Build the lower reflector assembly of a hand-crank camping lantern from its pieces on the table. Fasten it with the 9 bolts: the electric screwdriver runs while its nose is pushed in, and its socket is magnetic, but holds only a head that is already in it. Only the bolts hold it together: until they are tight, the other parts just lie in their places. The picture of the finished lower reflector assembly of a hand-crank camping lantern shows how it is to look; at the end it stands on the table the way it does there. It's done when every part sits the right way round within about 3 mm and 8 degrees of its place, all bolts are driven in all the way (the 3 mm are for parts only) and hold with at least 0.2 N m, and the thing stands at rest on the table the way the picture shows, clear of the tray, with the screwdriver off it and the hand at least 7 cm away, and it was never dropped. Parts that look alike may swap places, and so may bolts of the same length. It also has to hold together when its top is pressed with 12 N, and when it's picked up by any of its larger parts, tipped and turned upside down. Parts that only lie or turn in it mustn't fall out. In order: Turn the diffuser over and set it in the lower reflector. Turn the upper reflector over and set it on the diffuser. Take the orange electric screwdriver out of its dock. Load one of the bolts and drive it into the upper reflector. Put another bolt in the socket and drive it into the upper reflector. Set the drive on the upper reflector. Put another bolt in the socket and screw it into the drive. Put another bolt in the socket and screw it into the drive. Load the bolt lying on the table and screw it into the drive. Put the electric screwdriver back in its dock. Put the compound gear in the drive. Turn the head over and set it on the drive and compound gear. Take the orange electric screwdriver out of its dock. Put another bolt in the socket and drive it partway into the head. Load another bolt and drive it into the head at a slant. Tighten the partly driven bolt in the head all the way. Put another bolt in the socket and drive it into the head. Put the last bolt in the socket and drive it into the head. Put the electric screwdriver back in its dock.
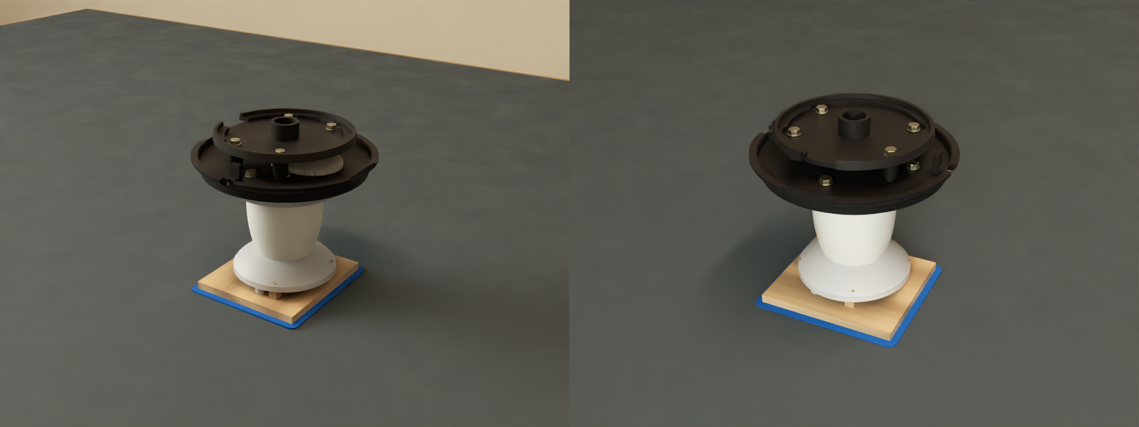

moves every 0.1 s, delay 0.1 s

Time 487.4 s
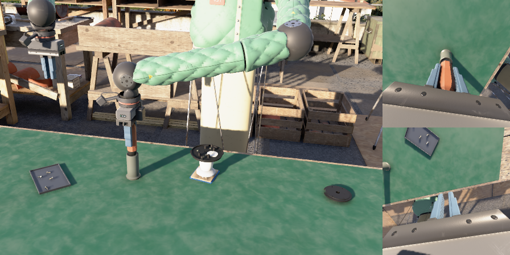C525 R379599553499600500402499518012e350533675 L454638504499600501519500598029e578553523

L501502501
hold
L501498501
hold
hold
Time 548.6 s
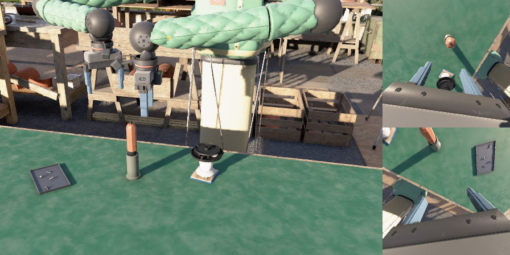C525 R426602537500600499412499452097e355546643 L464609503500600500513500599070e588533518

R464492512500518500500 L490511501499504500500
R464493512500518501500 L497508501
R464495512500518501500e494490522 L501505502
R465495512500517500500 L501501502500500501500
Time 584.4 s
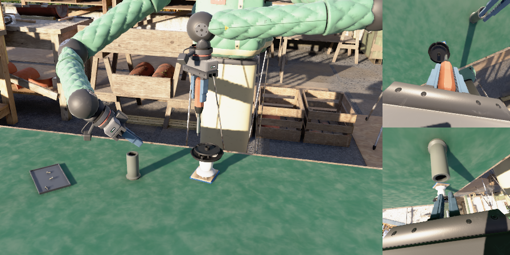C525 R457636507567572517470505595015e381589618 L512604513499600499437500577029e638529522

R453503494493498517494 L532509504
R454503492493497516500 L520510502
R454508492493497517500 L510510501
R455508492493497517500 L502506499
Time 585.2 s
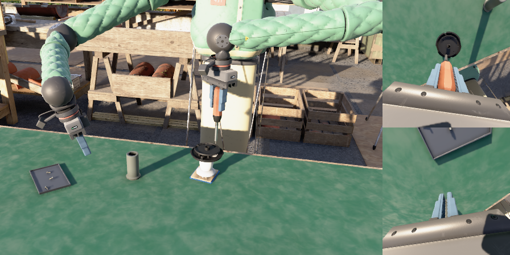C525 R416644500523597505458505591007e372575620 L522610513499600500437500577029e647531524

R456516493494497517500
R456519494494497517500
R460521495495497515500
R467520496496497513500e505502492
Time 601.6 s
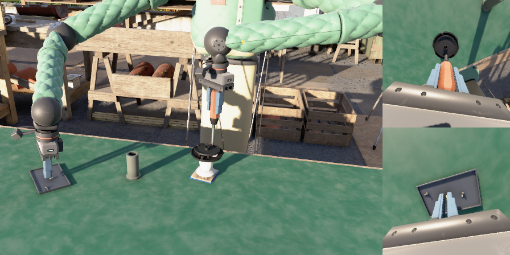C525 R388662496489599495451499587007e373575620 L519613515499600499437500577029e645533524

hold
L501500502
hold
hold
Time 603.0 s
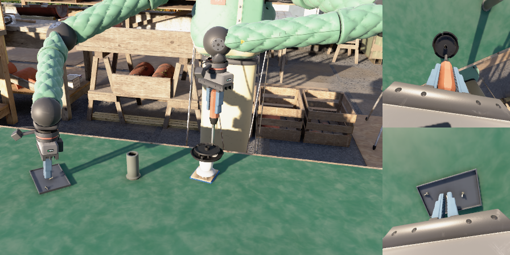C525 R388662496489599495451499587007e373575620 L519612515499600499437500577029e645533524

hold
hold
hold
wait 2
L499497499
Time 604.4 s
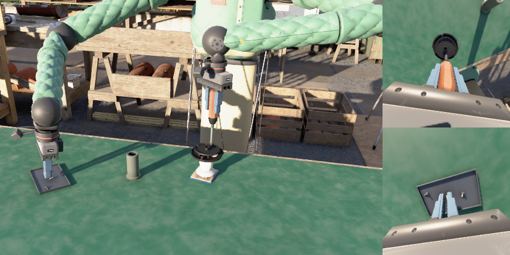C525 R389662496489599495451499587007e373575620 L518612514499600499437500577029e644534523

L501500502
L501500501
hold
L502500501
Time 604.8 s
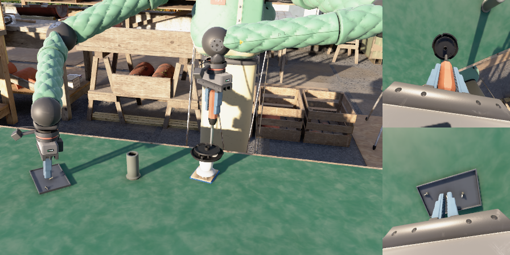C525 R388662496489599495451499587007e373575620 L518613514499600499437500577029e644534523

hold
hold
hold
hold
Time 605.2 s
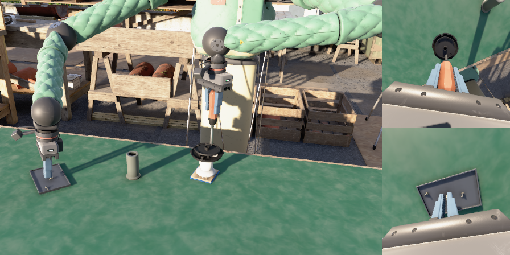C525 R388662496489599495451499587007e373575620 L518613514499600499437500577029e644534524

L500499501
hold
L500499500
L501499499
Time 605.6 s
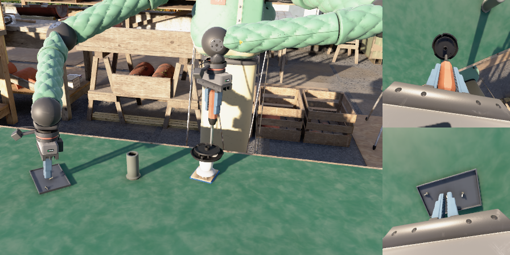C525 R389662496489599495451499587007e373575620 L518613514500600499437500577029e643534523

L502499499
L503499499
L503499501
L502499502
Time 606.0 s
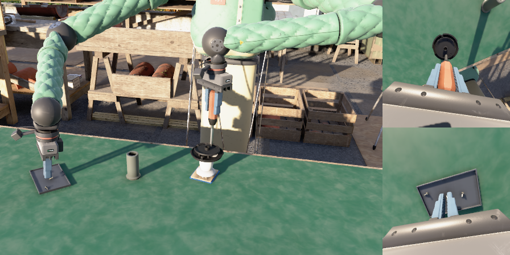C525 R388662496489599495451499587007e373575620 L518613513499600500437500577029e644534524

L501499503
L500499503
L500499502
L500499500
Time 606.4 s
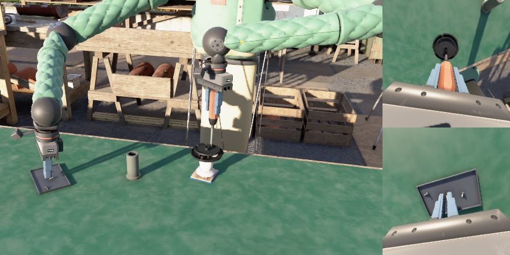C525 R388662496489599495451499587007e373575620 L518613514499600499437501577029e644534523

Le495501498
L502499500
hold
L502499501
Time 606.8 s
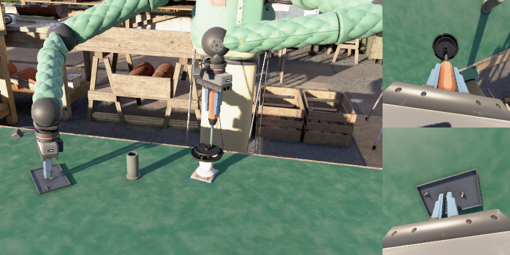C525 R388662496489599495451499587007e372576620 L518613514499600499437500577029e644533523

L502500502
hold
hold
hold
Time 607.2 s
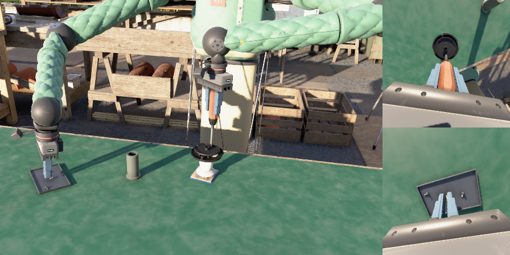C525 R388662496489599495451499587007e372576620 L518613514499600499437500577029e644533523

L501501501
hold
hold
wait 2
L502499502
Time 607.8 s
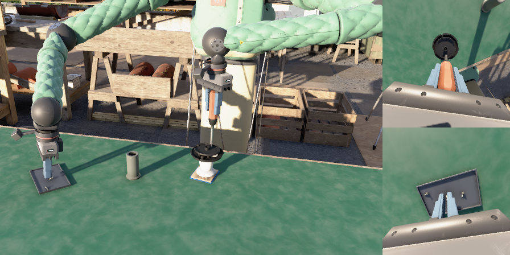C525 R388662496489599495451499587007e372576620 L518613514499600499437500577029e644533523

L501497502
L501496502
L501494501
L501493501
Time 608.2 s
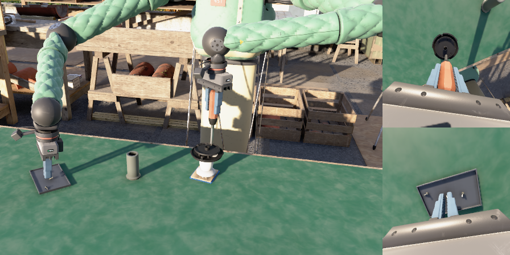C525 R389662496489599495451499587007e372576620 L518613514499600499437500577029e644533523

hold
hold
hold
hold
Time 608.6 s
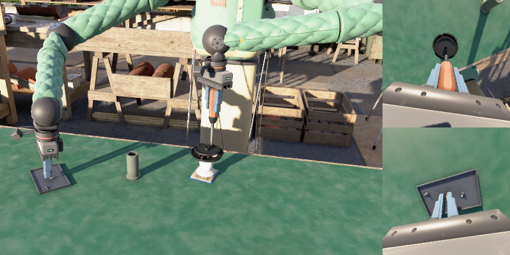C525 R388662496489599495451499587007e372576621 L518612514499600499437500577029e644533523

L501497501
L501496501
L502495502
L503498502
L502501501
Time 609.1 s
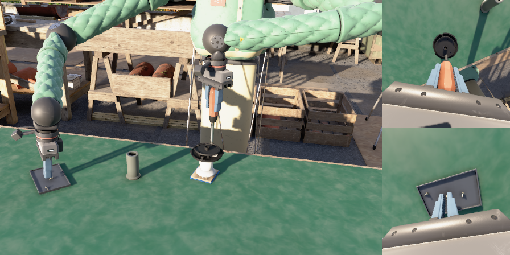C525 R388662496489599495451499587007e372576621 L519611514499600499437500577029e644533523

L501502501
L501501501
L501500501
L501499501
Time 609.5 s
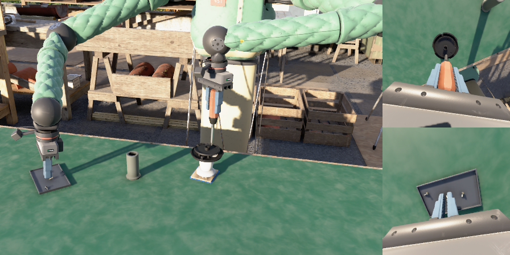C525 R388662496489599495451499587007e372576621 L519613514499600499437500577029e644533523

L502499501
L502500501
hold
L501499501
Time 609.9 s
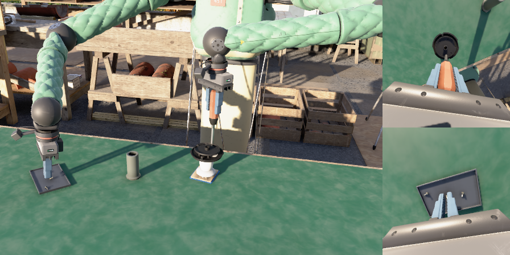C525 R388662496489599495451499587007e372576621 L519613514499600499437500577029e644534524

hold
hold
hold
hold
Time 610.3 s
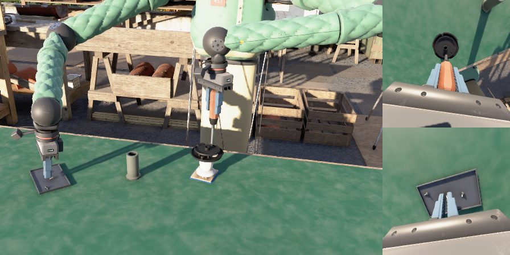C525 R388662496489599495451499587007e372576620 L519613514499600499437500577029e644534524

hold
hold
hold
hold
L501499503
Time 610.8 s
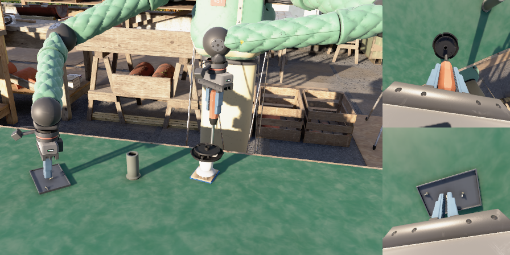C525 R388662496489599495451499587007e372576620 L519613514499600499437500577029e644534524

L500499503
L499499502
L499499500
L500499499
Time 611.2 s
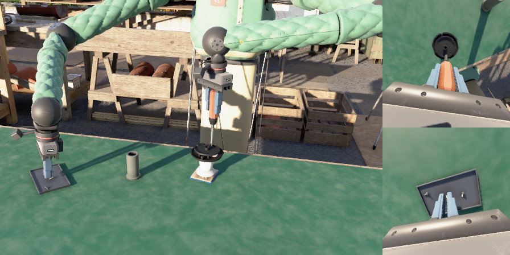C525 R389662496489599495451499587007e372576620 L518613515500600499437501577029e644534523

L502499499
L503499500
L503499501
L502499502
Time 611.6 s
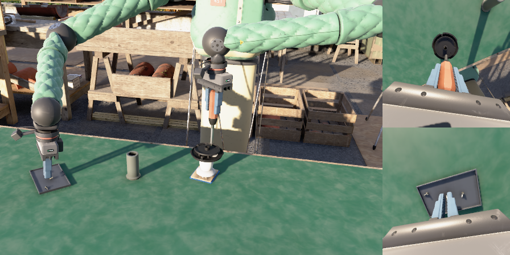C525 R388662496489599495451499587007e372576620 L519613514499600500437500577029e644534524

hold
L500499502
hold
L501499501
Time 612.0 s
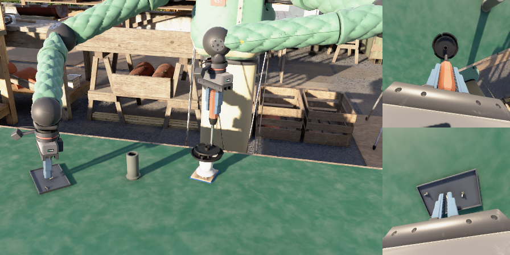C525 R388662496489599495451499587007e372576620 L518613515499600499437501577029e644534523

hold
L502499501
hold
L502500501
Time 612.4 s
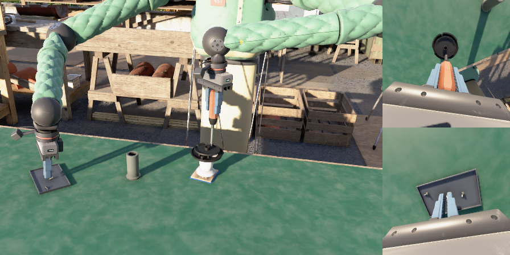C525 R388662496489599495451499587007e372576620 L519613514499600499437500577029e644534524

hold
hold
L501500501
hold
hold
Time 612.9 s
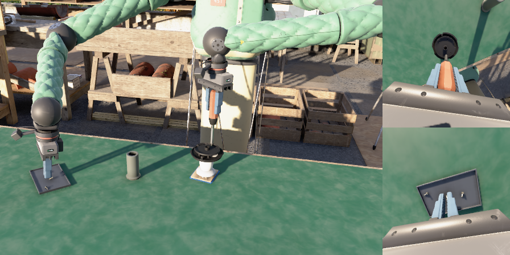C525 R388662496489599495451499587007e372576620 L519613514499600499437500577029e644534524

hold
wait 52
L501499501
L501498501
L502495501
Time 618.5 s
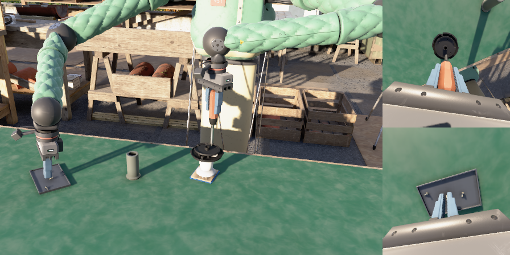C525 R388662496489599495451499587007e372576620 L519613514499600499437500577029e644534524

L504492500e498496499
L506490498
L507490498
L507493499
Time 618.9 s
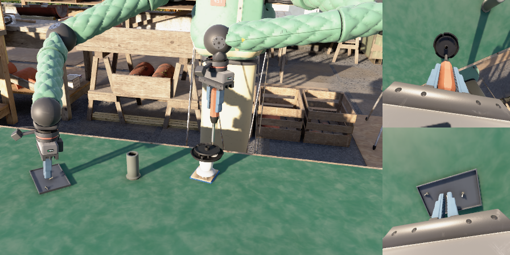C525 R388662496489599495451499587007e372576621 L520611514499600499437500577029e646532524

L505495499500499500500
L503497499
L502497500
hold
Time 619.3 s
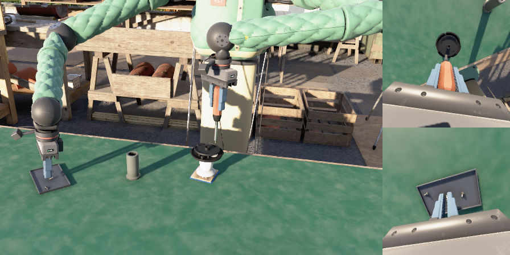C525 R388662496489599495451499587007e372576620 L522609513499600499436500577029e647531524

hold
L501498501
hold
hold
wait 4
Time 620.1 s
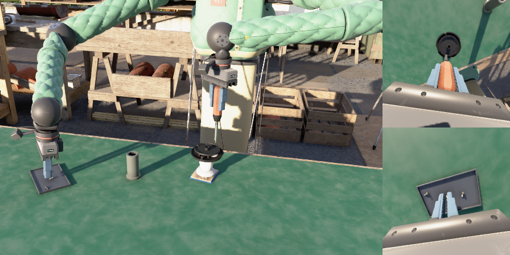C525 R388662496489599495451499587007e372576621 L522609513499600499436500577029e647531524

hold
hold
hold
hold
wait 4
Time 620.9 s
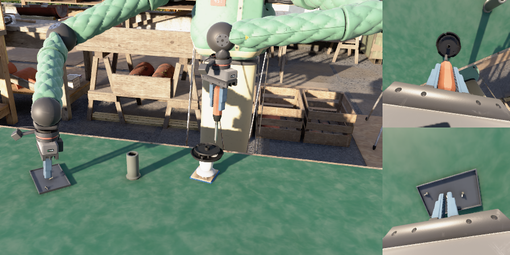C525 R388662496489599495451499587007e372576621 L522609513499600499436500577029e647531524

hold
hold
hold
hold
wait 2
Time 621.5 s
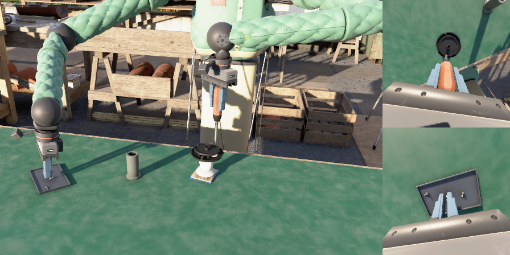C525 R388662496489599495451499587007e372576621 L522609513499600499436500577029e647531524

hold
hold
hold
hold
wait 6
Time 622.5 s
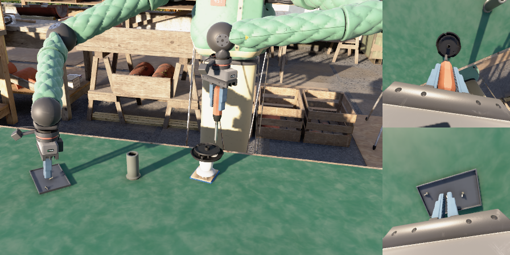C525 R388662496489599495451499587007e372576621 L522609513499600499436500577029e647531524

hold
hold
hold
hold
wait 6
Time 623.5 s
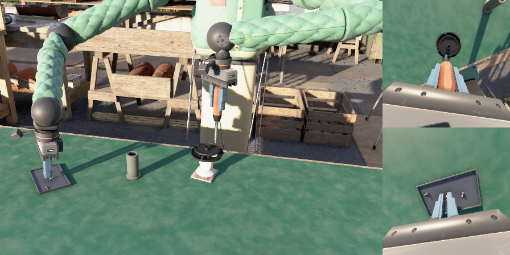C525 R388662496489599495451499587007e372576620 L522609513499600499436500577029e647531524

hold
hold
hold
hold
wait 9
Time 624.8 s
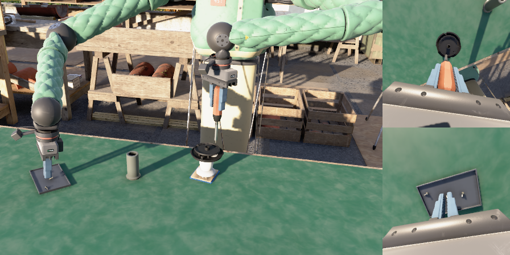C525 R388662496489599495451499587007e372576620 L522609513499600499436500577029e647531524

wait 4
L500500500
L498503500
L498505500
L500504501
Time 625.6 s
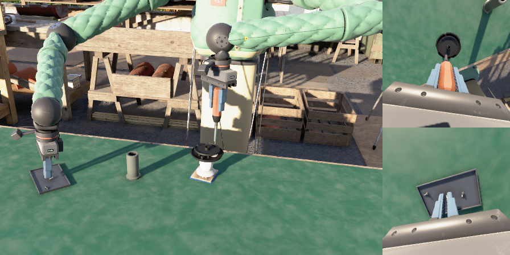C525 R388662496489599495451499587007e372576620 L521611513499600499436500577029e646532524

L501502501
L502501501
hold
L501499501
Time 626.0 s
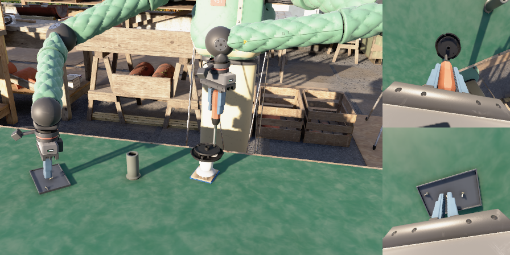C525 R389662496489599495451499587007e372576621 L521613512499600499436500577029e646533524

L501499501
hold
L502499501
L502500501
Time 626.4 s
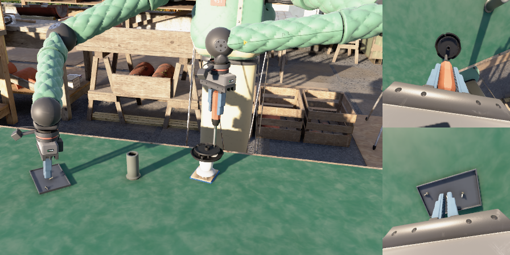C525 R388662496489599495451499587007e372576620 L521613512499600499436500577029e646533524

hold
hold
hold
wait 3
L503499500
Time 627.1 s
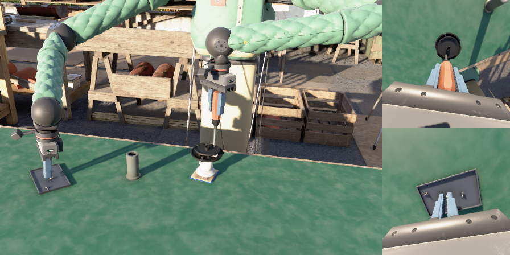C525 R388662496489599495451499587007e372576620 L521613512499600499436500577029e646533524

hold
L501499499500500500500
L499499499
L498499501
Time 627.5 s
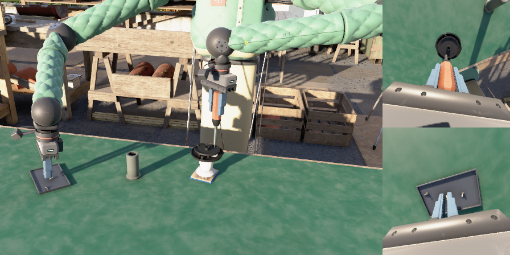C525 R389662496489599495451499587007e372576620 L521613512499600500436500577029e646534524

L499499503
L500499504
L502499503
L503499502
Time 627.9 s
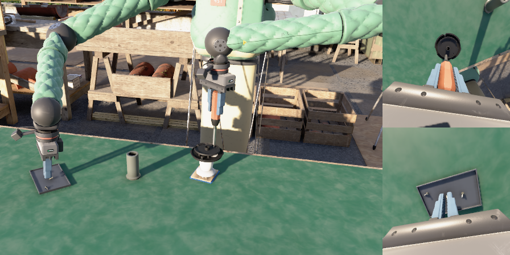C525 R388662496489599495451499587007e372576620 L520613513499600499436500577029e646534524

L504499500
hold
L501499500
L499498500
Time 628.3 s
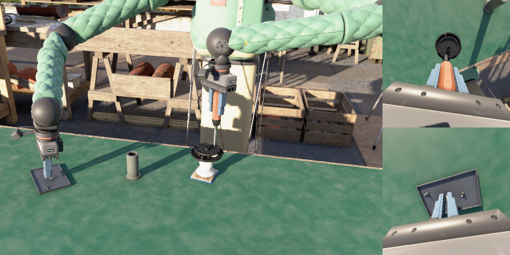C525 R389662496489599495451499587007e372576620 L521613512499600500436500577029e646534524

hold
L501497502
L502498502
hold
